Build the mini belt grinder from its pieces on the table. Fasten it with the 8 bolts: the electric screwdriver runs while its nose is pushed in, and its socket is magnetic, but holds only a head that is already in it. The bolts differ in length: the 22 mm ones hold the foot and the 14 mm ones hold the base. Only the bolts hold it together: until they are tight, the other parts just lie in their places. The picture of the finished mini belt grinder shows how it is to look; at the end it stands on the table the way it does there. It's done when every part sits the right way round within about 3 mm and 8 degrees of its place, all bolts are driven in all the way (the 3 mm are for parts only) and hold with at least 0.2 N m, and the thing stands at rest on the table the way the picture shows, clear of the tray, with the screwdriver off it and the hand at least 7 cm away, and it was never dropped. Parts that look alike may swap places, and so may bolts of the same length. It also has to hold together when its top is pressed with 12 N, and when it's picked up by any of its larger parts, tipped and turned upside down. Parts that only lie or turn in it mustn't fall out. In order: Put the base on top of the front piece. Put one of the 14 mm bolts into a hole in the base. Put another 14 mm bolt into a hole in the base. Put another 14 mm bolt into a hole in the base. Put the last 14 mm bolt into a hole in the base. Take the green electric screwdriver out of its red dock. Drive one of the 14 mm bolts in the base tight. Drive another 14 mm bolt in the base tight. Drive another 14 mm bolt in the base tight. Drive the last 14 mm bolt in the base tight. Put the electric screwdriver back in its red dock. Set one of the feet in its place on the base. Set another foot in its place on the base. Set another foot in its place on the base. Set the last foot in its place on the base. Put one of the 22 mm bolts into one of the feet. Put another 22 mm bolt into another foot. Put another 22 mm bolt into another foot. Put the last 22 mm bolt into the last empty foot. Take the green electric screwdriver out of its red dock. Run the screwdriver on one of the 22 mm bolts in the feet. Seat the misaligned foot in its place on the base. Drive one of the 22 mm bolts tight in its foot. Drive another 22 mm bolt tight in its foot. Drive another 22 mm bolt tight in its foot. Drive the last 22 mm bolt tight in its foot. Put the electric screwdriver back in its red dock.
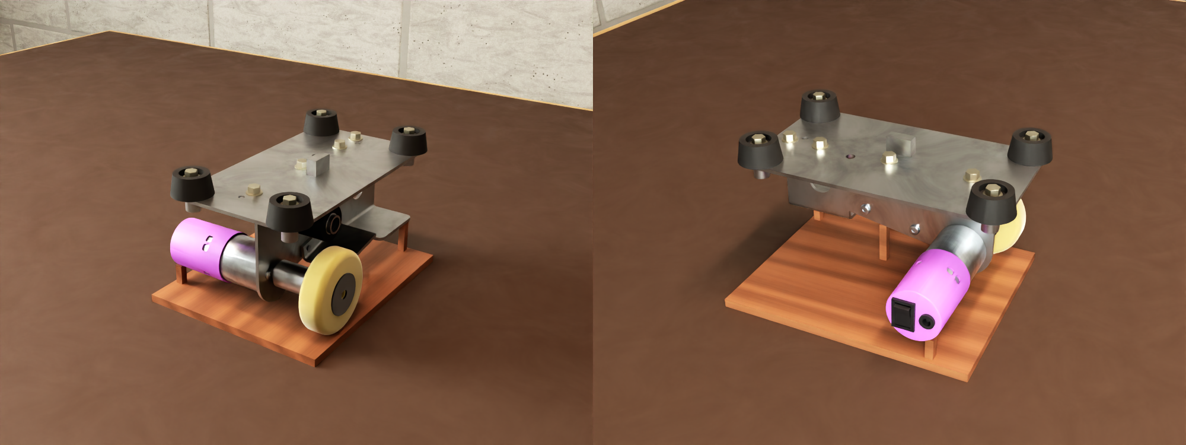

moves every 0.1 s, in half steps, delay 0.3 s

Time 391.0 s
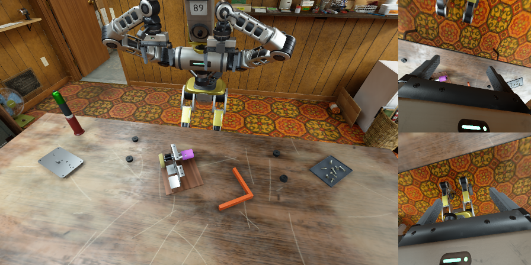C543 R452587460500600500401500514110e394565487 L522587445501600500599499486110e585566451

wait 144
R502500498 L502500500 B507500508
R509500493500496500500 L510500503500496500500 B520500522
R520502482500492500500 L525502503500492500500 B535501538
R528502477502488500500 L533502505500488500500e532500519 B547502550
R529500480502488500500 L533500508500488500500 B556503559
R524500486500490500500 L524500510502490500500 B559503563
R516500490500494500500 L516500508502494500500 B557503562
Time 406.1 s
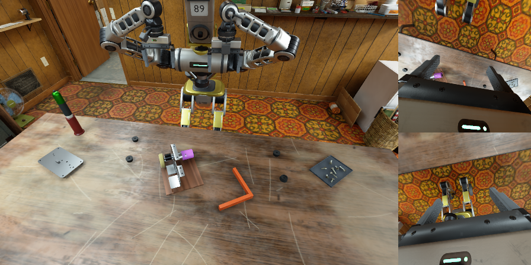C543 R455586452500600499400500508110e397565471 L526587442501600500600499492110e591566449

L506500504 B551503556
R496500503498502500500 L496500500500502500500 B542503546
R485500508498506500500 L487500492500506500500 B528501531
R473498511500510500500 L478498485498510500500 B513500515
R464498515500512500500 L469496483498512500500
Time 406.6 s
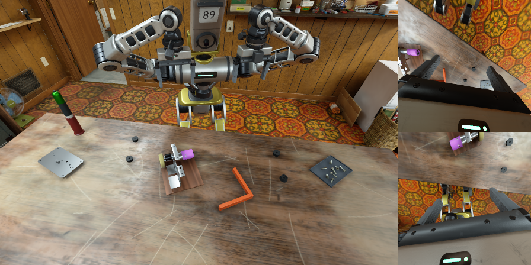C543 R481586408500600500403500476110e417564417 L551587421501600500597499524110e610566445

R466500513498510500500 L471498483500512500500
R478500507500508500500 L480502487500508500500
R489500502 L491502494
L497500497
hold
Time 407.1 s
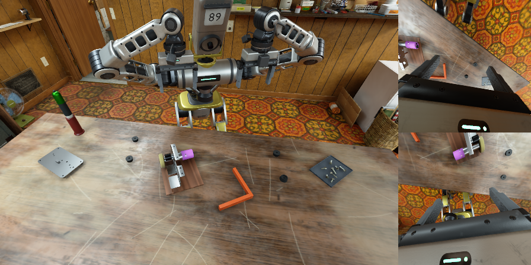C543 R480587402500600499402500478110e417565407 L551587412501600500598499521110e609565439

R500500500
hold
hold
L500500500
hold
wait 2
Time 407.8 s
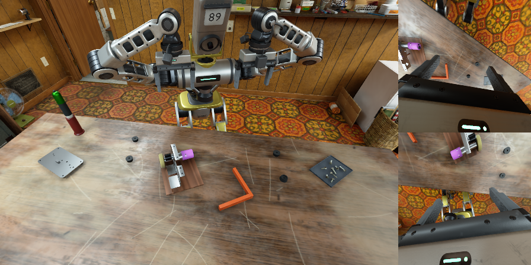C543 R479587402500600500402500480110e416566407 L550587411500600500598500520110e608565438

hold
E490503
E466509
E432518
E400527
E379533
E374535
E386531
E413524
